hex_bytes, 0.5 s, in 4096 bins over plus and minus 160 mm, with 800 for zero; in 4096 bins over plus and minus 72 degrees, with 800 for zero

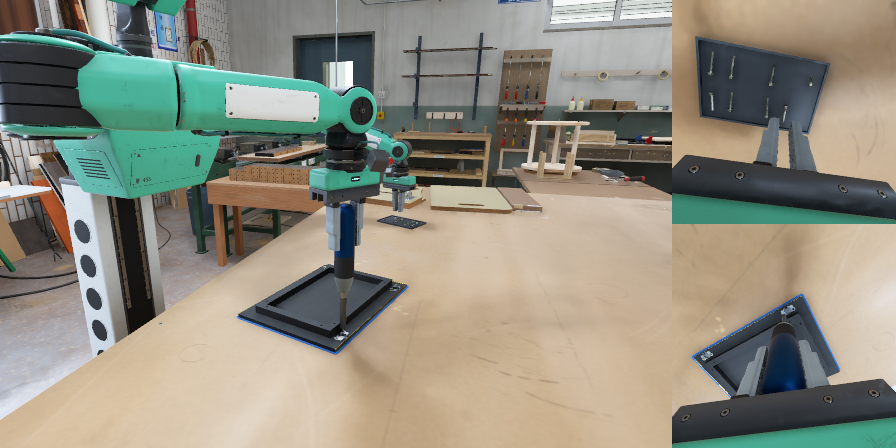R 15 210 635, 0 100 0, -78 0 -63, 34. L 228 347 1425, 0 100 0, -74 0 67, 12. Base. Camera 391, 0 28 96, 100 0 0

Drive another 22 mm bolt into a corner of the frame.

8098017C2800800800FF8800800800800800800E37800800800
